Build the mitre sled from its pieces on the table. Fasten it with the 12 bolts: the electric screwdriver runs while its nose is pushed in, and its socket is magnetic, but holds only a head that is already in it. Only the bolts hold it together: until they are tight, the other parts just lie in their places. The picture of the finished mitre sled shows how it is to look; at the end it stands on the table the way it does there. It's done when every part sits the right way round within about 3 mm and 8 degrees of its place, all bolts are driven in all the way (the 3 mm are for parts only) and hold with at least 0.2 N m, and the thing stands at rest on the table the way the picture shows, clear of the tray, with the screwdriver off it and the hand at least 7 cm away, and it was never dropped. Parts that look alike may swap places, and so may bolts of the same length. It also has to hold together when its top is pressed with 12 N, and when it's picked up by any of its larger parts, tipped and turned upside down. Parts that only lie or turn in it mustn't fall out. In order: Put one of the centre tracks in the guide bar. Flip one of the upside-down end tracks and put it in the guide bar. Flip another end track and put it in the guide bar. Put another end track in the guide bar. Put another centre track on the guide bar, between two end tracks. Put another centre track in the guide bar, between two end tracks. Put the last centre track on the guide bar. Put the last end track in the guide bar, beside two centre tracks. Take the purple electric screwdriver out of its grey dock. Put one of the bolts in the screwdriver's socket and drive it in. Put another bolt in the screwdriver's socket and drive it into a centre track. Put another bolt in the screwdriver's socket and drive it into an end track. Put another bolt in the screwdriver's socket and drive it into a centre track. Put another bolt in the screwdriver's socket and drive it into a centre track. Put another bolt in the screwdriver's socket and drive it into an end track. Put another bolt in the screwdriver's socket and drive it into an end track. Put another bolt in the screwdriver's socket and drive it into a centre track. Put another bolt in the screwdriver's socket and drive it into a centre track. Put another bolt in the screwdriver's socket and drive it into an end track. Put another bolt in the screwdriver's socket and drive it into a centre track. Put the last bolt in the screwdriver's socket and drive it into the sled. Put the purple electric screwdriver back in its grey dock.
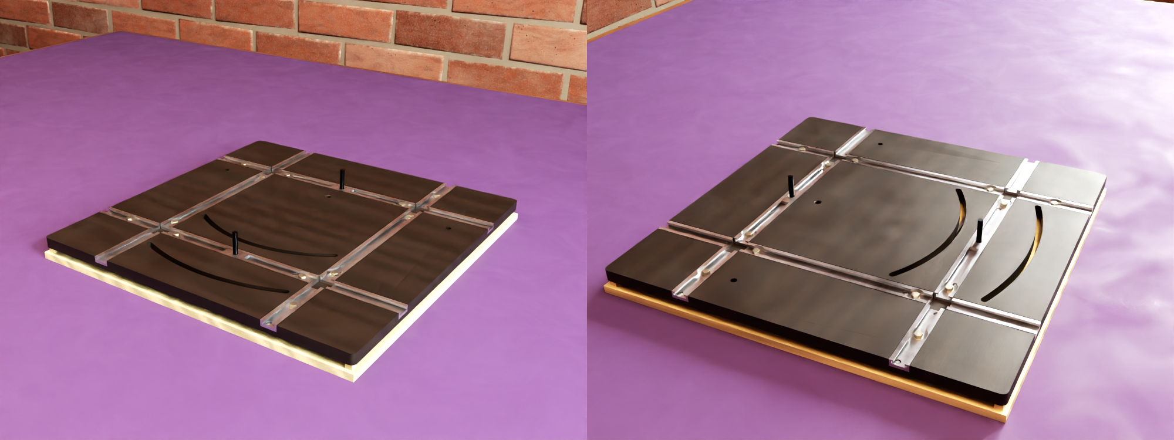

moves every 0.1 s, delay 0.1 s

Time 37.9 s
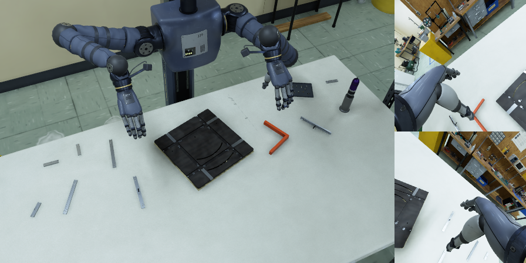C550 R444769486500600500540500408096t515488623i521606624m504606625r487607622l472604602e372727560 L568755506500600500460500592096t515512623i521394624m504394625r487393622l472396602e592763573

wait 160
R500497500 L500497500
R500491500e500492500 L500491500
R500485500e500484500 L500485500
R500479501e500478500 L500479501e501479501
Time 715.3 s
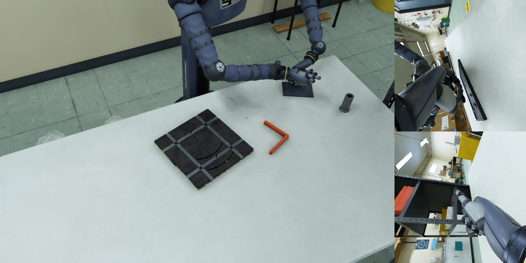C550 R636791585588465530543534416000t565595580i522534564m505530559r488526553l472540572e517775564 L624835604500550414600500499000t517460606i519448608m506456568r490459560l479460554e635768710

hold
hold
R500499500
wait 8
Lt500496498i501504497r500500499
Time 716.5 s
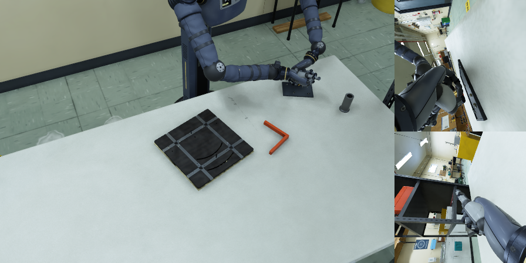C550 R636792585588465531543534416000t565595580i522534564m505530559r488526553l472540572e517775564 L624835605500550413600500499000t517460606i519448608m506456568r490459560l479460554e635768710

Lt500495498i501505497m500500498r500499498l500500498
L499499499m500500497r500499497
Ll500499498
L500498498i501506496m500499498r500499498
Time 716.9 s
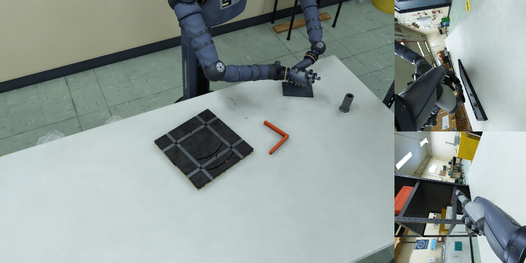C550 R636792585588465531543534416000t565595580i522534564m505530559r488526553l472540572e517775564 L623835604500550413600500499000t517460606i519448608m506456565r490458558l478459552e635768710

L500498498m500499498l500499499
L500498498
L499498498r500499499
L499498498
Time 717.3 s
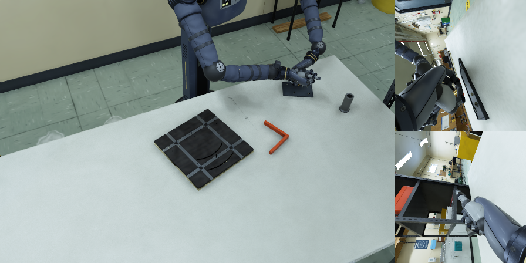C550 R636791585588465531543534416000t565595580i522534564m505530559r488526553l472540572e517775564 L624834603500550413600500499000t517460606i519448608m506455563r490457557l478458551e635768709

L500499497
L500500497
L500500498
L499500498
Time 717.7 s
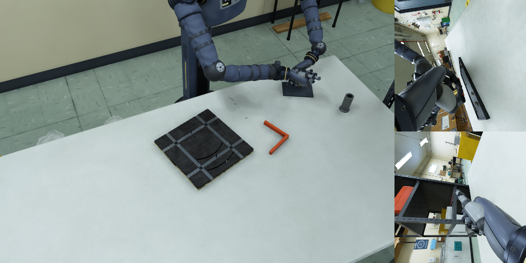C550 R636791585588465531543534416000t565595580i522534564m505530559r489527553l472540572e517775564 L623834602499550413600500499000t517460607i519448608m506455563r490457556l478458551e635769709

hold
L500500499
hold
hold
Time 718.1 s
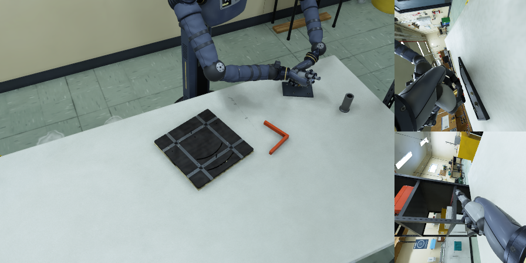C550 R636792585588465531543534416000t565595580i522534564m505530559r488527553l472540571e517774564 L623835602499550413600500499000t517460606i519448608m506455563r490457556l478458551e635769708

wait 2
L499499500501500500500t500494497
L499499500503500500500t501494497i502507496
L500498500505500500500
L500498500508500500500
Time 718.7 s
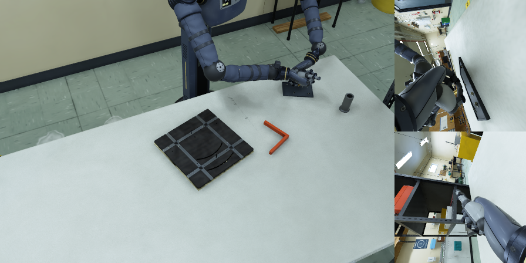C550 R636792585588465531543534416000t565595580i522534564m505530559r488527553l472540571e517775564 L623834602499553415600500499000t518460607i522448608m506455563r490457556l478458551e636767708

L500498501512500500500t500493496
L499497501513500500500i498506496
L499497502513500500500
L500497501510500500500t501493496
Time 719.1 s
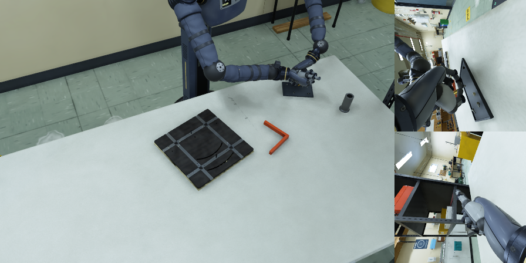C550 R636791585588465531543534416000t565595580i522534564m505530559r488527553l472540571e517775564 L623834603499568426600500499000t517460607i520448608m506455563r490457556l478458551e640762704

L500498501506500500500
L500499500
L500498499499500500500
L500497498496500500500
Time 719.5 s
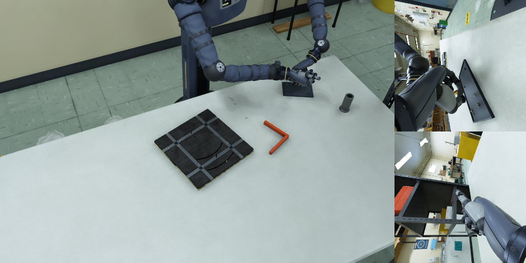C550 R636791585588465531543534416000t565595580i522534564m505530559r488527553l472540571e517775564 L623834603499571430600500499000t518460607i519448608m506455563r490457556l478458551e641761703

L500496498493500500500
L500496497491500500500
L500495497491500500500
L500496497493500500500
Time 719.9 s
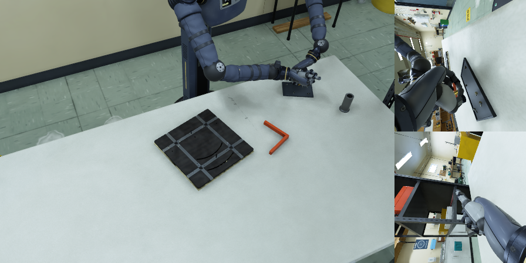C550 R637791585588465531543534416000t565595580i522534564m505530559r489527553l472540571e517774564 L623832602499563422600500499000t519461607i520450606m506455563r490457556l478458551e639763706

L500496497496500500500t499494496i500503499
Lt499495497i500502500m500500502r500501501l501501501
L499496498499500500500m500501503r500501502l501501502
Lt499495497i500503498
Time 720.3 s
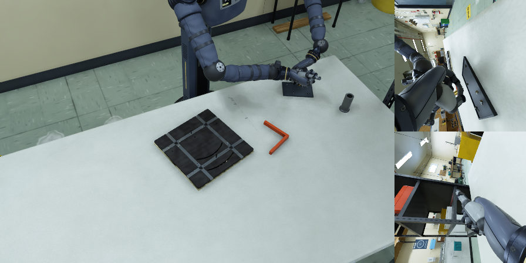C550 R636791584589466531543534416000t565595580i522534564m505530559r489527553l472540571e517774564 L623832602499560420600500499000t519459606i519449607m506455564r490458557l479459552e639764707

L499498498t499495497i501504498m500500501
Lt498494497
Lt498496497i500502498m500500501r500501501
L499499499t497501499i499497500m500501505r500500502l500500502
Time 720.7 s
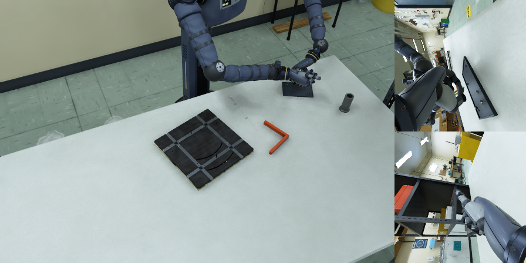C550 R636791585589466532543533416000t565595580i522534564m505530559r489527553l472540571e517774563 L624832602499560420600500500000t520459606i520449607m507456566r490458558l479459553e639764707

L499501501t497506500i499492501m500500504r500503504l500501506
L499504503t498507501i499492502m500502505r500503504
L500506504t498507501i499493501m500501504r500502504l500501504
L500507504t498505501
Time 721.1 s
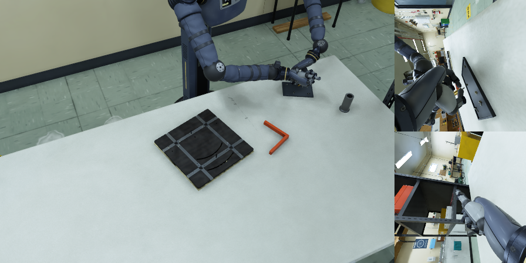C550 R636792585588465531543534416000t565595580i522534564m505530559r488527553l472540571e517775564 L623833603499559419600500499001t518465606i518441608m507458572r490461563l478460559e638765707

R500499500501501500500 L500508505t500501500
L500507505m500499501r500499501
L499505504i500501500r500499501
L500503503t500499500m500499501r500499501
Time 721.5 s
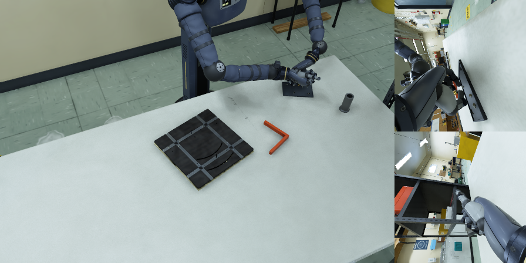C550 R636792585589465530542535416000t565595580i522534564m505530559r488527553l472540571e517775565 L623836605499559420600500499003t518466606i518440608m507457573r490460565l478461559e637766708

L500502502r500500501
hold
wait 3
Li500501500
R500497498e501495497 L500498502t500499499i500502499
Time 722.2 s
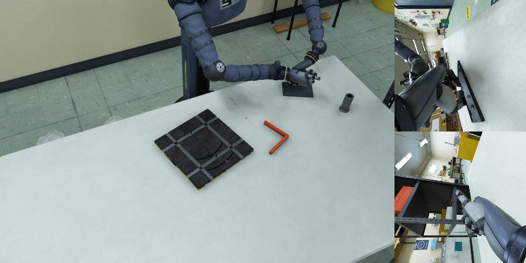C550 R636792585589465530542535416000t565595580i522534564m505530559r488527553l472540571e517775565 L624837605499559420600500499002t518466607i518440608m507457574r490460566l478461559e637766708

R499493495 L500497504t500496498i501504498m500500498r500499498l501500499
R495488489499501501500 L501494506502499500500t500494497i501506497m500500497r500500497l501500497
R489486482499502502500 L501491506504497500500t500500501i500499501m500500501r500500501l500500501
R479487475497504503500e479490481 L502489501508495500500l500500501
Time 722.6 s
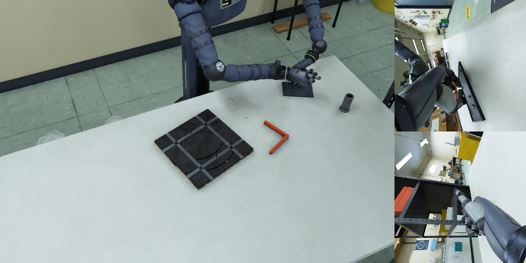C550 R635788582589466529541534415000t565595580i522534564m505530559r488527553l472540571e514772560 L624835607500561421600500501000t518461604i519445606m507457572r491460564l479461558e638763710

R470493470496507504500 L504489496513493501500
R463496467495508505500e467490480 L506489492515492501500
R460496466495508505500 L507489491515492501500
R459495465495509505500e463487482 L507490490514491502500
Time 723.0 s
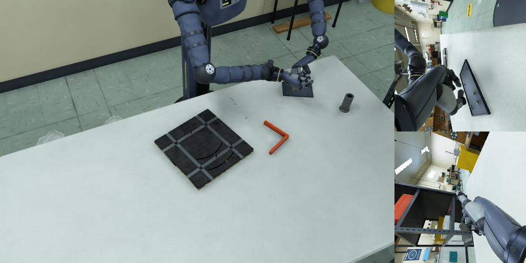C550 R622786568594473522530531410000t565595580i522534564m505530559r488527553l472540571e500768552 L626831606507575434599500511000t518464607i519441608m507457574r491460566l479461559e643756706

R459496465494509505500 L506490490514490503500e511484481
R460496465494509505500 L506490490514489503500
R461497465495509504500e466487491 L507490489514488503500
R461496465495510504500 L506492489514488504500
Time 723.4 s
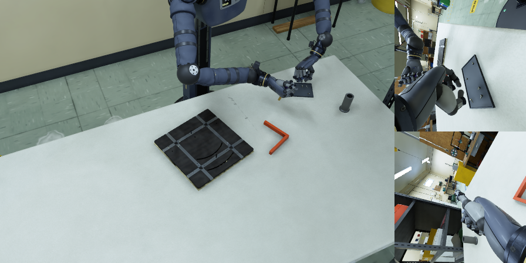C550 R604785552598482511515525404000t565596580i522534564m505530559r488527553l472540571e484762546 L630827602513587452596501526000t518464607i519441608m507457574r491460566l479461559e647749698

R461497465495510504500e468486494 L507492489513488504500
R461497466495509504500 L508493489511488505500
R461496467494509504500 L509493490511487505500
R461495467494510503500e471485499 L508493490511486505500
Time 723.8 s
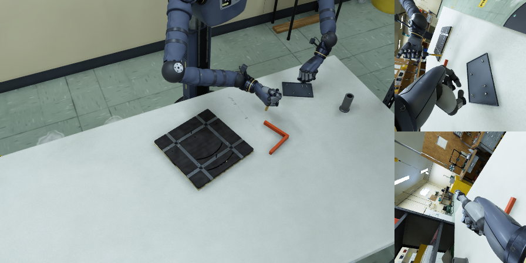C550 R587784536599488498500518402000t565596580i522534564m505530559r488527553l472540571e470756544 L633824598513595472590501544000t518464607i519441608m507457574r491460566l479461559e649746690

R460496466495510503500 L508493490510486506500
R460496466495509503500 L508494490508486506500
R460497466495510503500 L508495491508486506500
R460497466495510503500e477487503 L508495491507485506500
